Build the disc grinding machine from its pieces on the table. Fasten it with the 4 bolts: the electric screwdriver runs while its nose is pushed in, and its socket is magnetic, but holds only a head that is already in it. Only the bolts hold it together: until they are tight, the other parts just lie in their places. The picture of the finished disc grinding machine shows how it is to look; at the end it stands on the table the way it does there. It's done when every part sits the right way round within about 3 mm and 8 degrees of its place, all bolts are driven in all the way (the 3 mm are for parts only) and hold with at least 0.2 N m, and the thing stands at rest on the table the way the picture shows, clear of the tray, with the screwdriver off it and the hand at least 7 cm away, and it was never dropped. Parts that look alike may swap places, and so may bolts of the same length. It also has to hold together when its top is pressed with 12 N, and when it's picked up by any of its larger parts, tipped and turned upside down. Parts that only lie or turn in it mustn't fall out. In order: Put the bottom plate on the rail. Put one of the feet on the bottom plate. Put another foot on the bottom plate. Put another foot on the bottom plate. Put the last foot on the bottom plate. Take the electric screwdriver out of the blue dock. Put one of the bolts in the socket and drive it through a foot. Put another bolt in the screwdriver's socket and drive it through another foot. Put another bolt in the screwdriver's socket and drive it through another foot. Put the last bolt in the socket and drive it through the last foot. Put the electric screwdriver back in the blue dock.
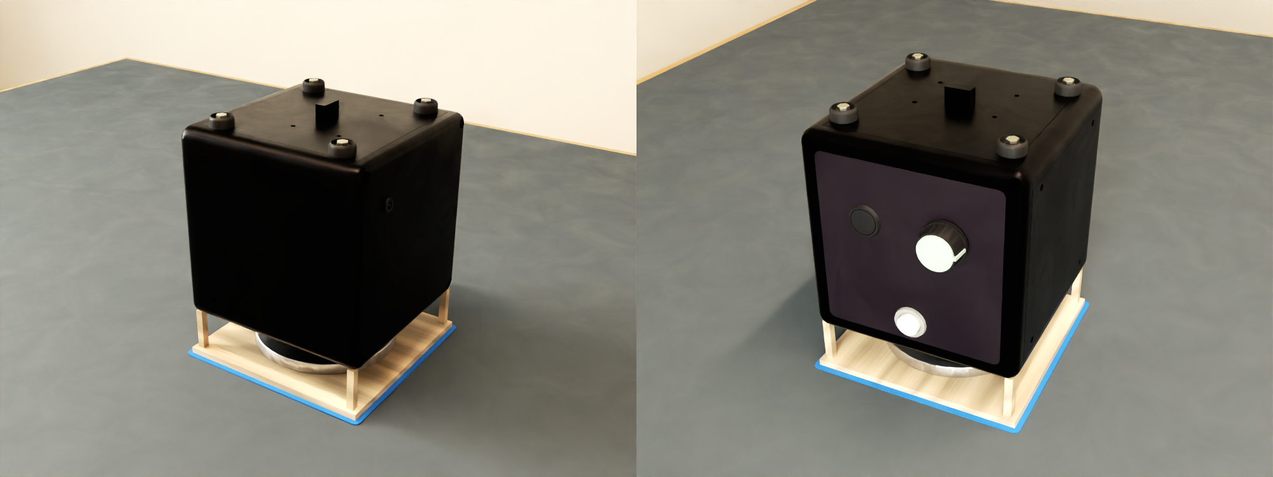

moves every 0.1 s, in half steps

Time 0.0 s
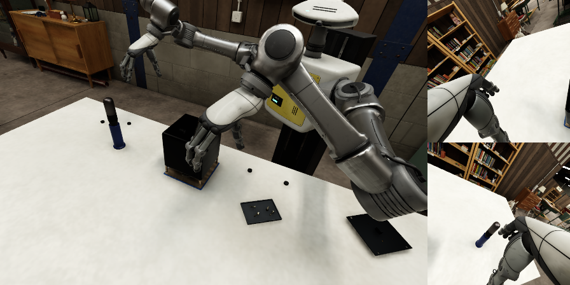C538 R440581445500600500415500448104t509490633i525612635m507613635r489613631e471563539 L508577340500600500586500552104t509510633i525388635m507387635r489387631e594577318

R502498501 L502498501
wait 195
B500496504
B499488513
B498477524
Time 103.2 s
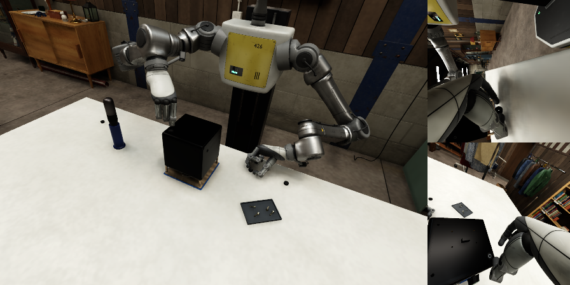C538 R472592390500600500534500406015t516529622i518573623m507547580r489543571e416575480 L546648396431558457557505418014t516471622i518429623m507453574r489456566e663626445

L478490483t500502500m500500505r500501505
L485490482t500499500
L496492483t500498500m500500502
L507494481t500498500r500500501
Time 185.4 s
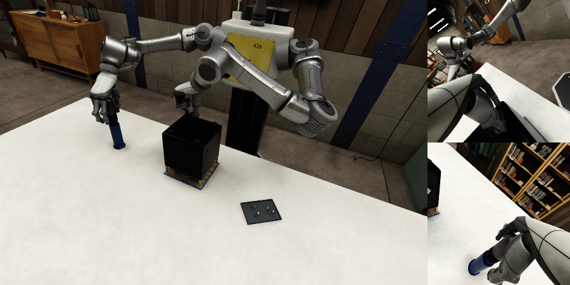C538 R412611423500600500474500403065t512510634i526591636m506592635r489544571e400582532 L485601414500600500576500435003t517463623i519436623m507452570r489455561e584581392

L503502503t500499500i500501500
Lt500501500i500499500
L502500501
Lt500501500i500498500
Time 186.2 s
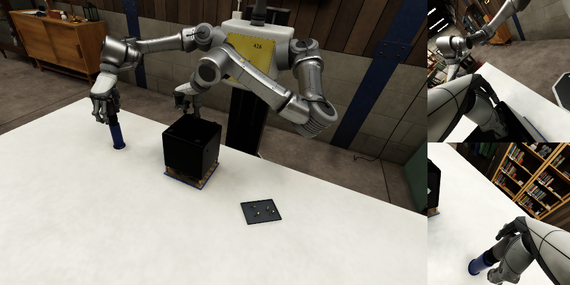C538 R412611423500600500474500403065t512510634i526591636m506592635r489544571e400582532 L485601415500600500576500435014t516470622i518428624m507452577r489456568e584581392

Lt500502500r500501504
Lm500500502
Lm500500501
Lm500500501
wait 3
L502494501
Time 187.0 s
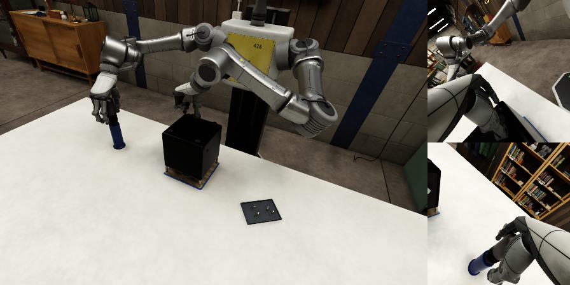C538 R412611423500600500474500403065t512510634i526591636m506592635r489544571e400582532 L485601414500600500576500435015t516471622i518427624m507453580r489457571e584581392

L502486501
L504478501
L503468499
L501462498
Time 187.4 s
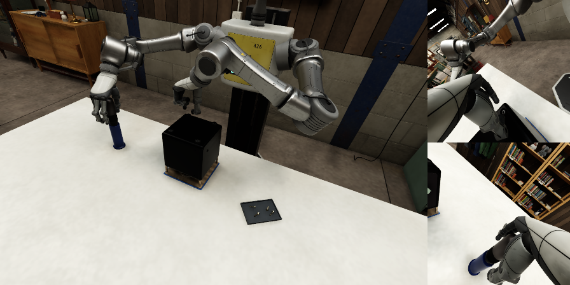C538 R412611423500600500474500403065t512510634i526591636m506592635r489544571e400582532 L485596414500600500576500435015t516471622i518427624m507453580r489457571e583578392

L501464498
L501474498
L502484501
hold
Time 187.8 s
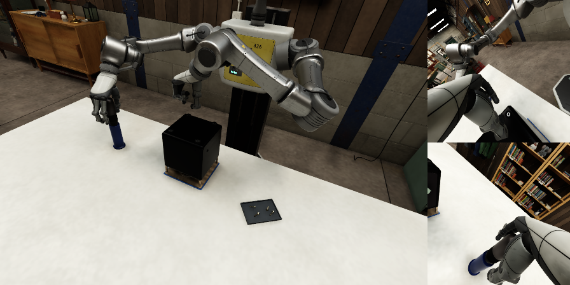C538 R412611423500600500474500403065t512510634i526591636m506592635r489544571e400582532 L485591414500600500576500435015t516471622i518427624m507453580r489457571e582575391

hold
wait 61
L504498500t500497500i500503500
L508498496t501495500i501505500
L515498489t501495500
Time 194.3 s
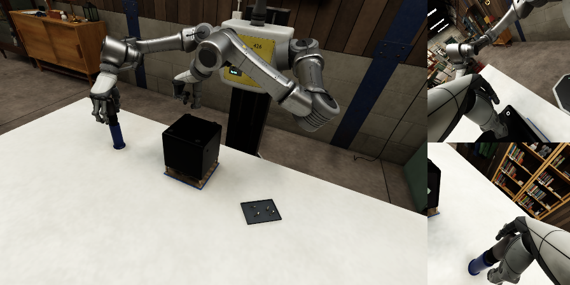C538 R412611423500600500474500403065t512510634i526591636m506592635r489544571e400582532 L486591413500600500576500435010t517468622i518431624m507453580r489457571e582575391

L530496477500498500500t500497499i500503499
L543494465502494501500t500494498i500505498m500500497r500499497
L556492453503490499500i500505498r500500497
L566494444503488499500t500496499m500500496r500500497
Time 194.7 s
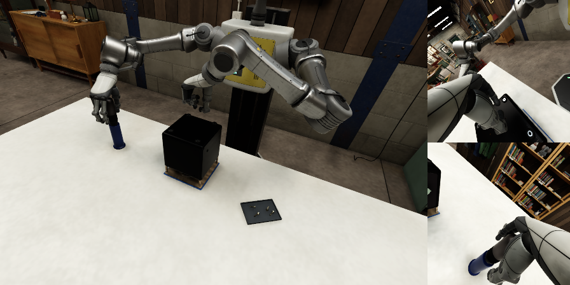C538 R412611423500600500474500403065t512510634i526591636m506592635r489544571e400582532 L495590404500600501580501440002t518462621i519435622m507453577r489456568e591575390

L574496440504486500500t500503501i500498501m500500502r500500503
L576500439504484500500
L575504436503482499500r500500503
L573510436503482499500m500500502
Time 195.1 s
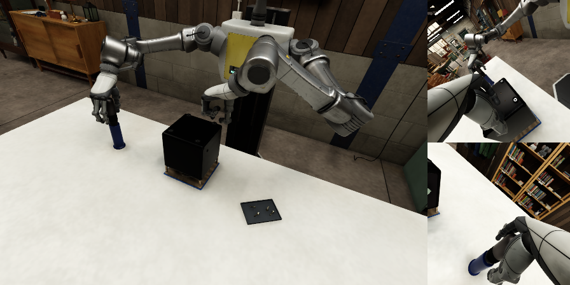C538 R412611423500600500474500403065t512510634i526591636m506592635r489544571e400582532 L511591390499600504587503450006t517465622i519433623m507453579r489456571e607576390

L573520437503484499500
L572526439503484497500
L570532443503484497500
L570536445503484499500
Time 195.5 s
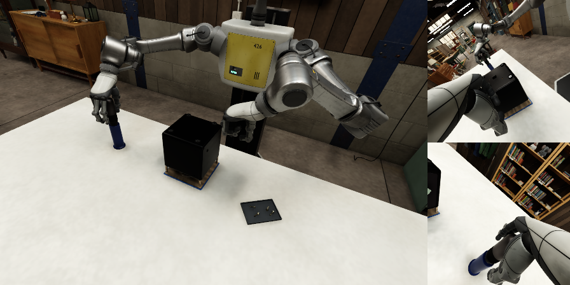C538 R412611423500600500474500403065t512510634i526591636m506592635r489544571e400582532 L526597377500600507592503461006t517466622i519433623m507453580r489456571e621579392

L566542448503484499500
L564548449503484497500
L561554452503482497500
L555560455503484499500
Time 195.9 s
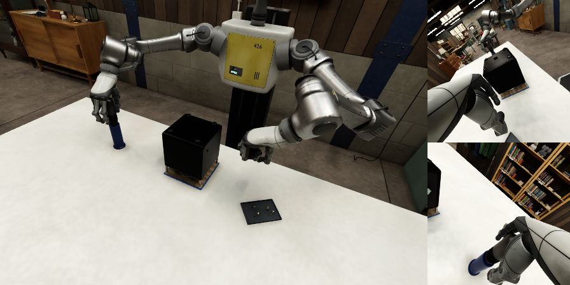C538 R412611423500600500474500403065t512510634i526591636m506592635r489544571e400582532 L540609365500600510596503474006t517466622i519433623m507453580r489456571e631583396

L550566457503484499500e529520515
L545570459503484499500
L542574462501484496500
L538574467501484496500
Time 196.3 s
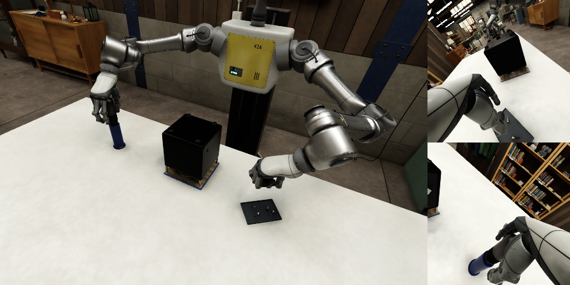C538 R412611423500600500474500403065t512510634i526591636m506592635r489544571e400582532 L549625356500599512599502486006t517466622i519433623m507453580r489456571e637588400

L533570474501486498500
L527562480501488498500
L521552484501490498500
L515540489500492500500
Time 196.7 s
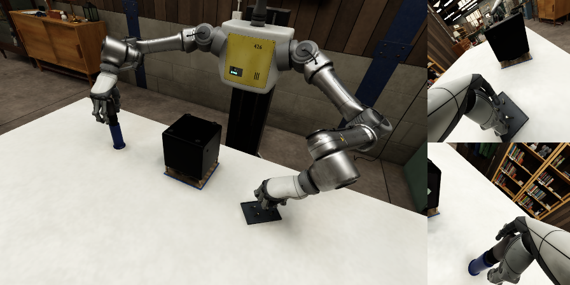C538 R412611423500600500474500403065t512510634i526591636m506592635r489544571e400582532 L554638351500599514600501494006t517466622i519433623m507453580r489456571e639594402

L511526493500496500500
L506514496
hold
L501500503500498500500
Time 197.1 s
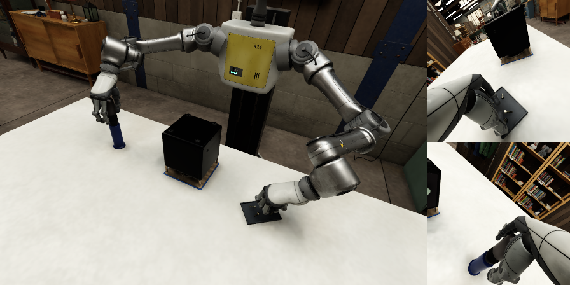C538 R412611423500600501474500403065t512510634i526591636m506592635r489544571e400582532 L555641350500599514600501495006t517466622i519433623m507453580r489456571e639596403

L501498503
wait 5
R501500503
R499504502
R499506502
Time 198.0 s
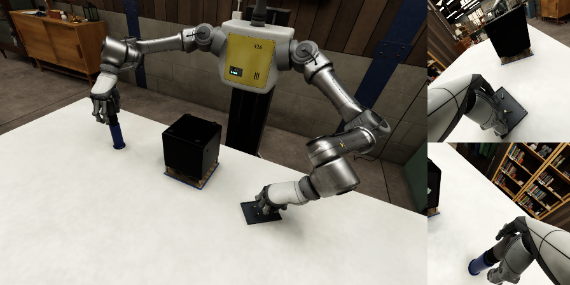C538 R412612423500600501474500403065t512510634i526591636m506592635r489544571e400583532 L555641350500599514600501496006t517466622i519433623m507453580r489456571e639596403

R501508503
R501508503
R501508503
R501508503
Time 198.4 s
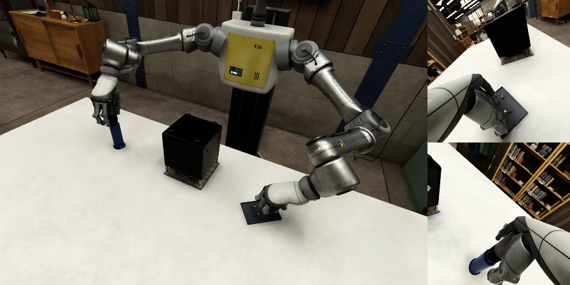C538 R412614423500600500474500403065t512510634i526591636m506592635r489544571e401584533 L555641350500599514600501496006t517466622i519433623m507453580r489456571e639596403

R501508503
R501508503
R501508503
R501508503
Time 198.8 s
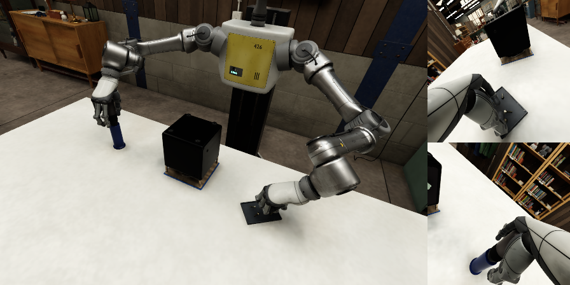C538 R412615423500600500474500403065t512510634i526591636m506592635r489544571e401584533 L555641351500599514600501496006t517466622i519433623m507453580r489456571e639596403

hold
R499500502
hold
hold
R501500503
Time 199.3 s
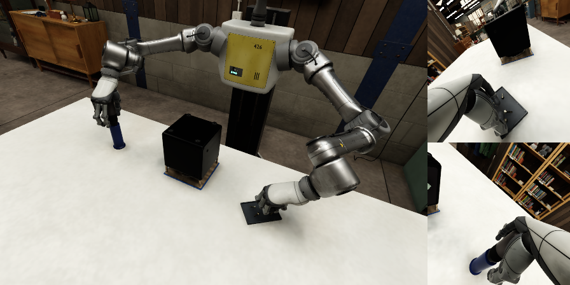C538 R412615423500600500474500403065t512510634i526591636m506592635r489544571e401584533 L555641350500599514600501496006t517466622i519433623m507453580r489456571e639596403

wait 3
Rt500501500m500499500
Rt501504500i500497500m500495500
hold
Rt501504500i500496500m500495500
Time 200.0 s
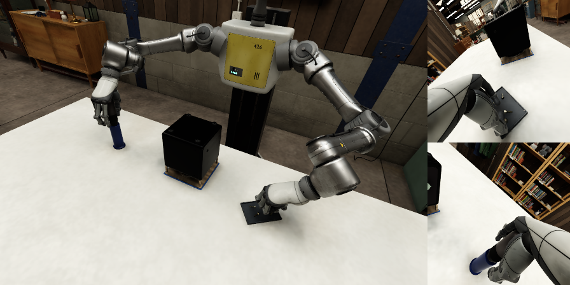C538 R412615423500600500474500403058t513514634i526589636m506587635r489544571e401584533 L555641350500599514600501496006t517466622i519433623m507453580r489456571e639596403

Rt501504500i500496500m500495500
Rt501504500i500495500m500495500
Rt501504500i500495500m500495500
Rt501504500i500494500m500495500
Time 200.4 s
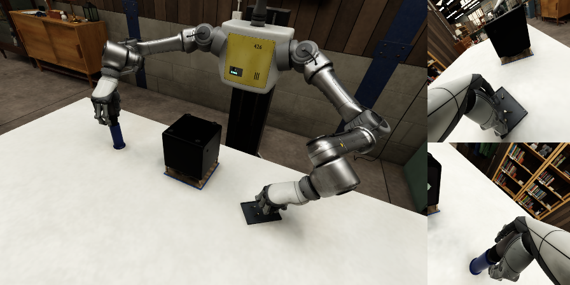C538 R412615423500600500474500403047t513518634i526583636m506581635r489544571e401584533 L555641350500599514600501496006t517466622i519433623m507453580r489456571e639596403

Rt501504500i500494500m500495500
Rt501504500i500493499m500495500
Rt501504500i500493499m500495500
Rt501504500i500494500m500495500
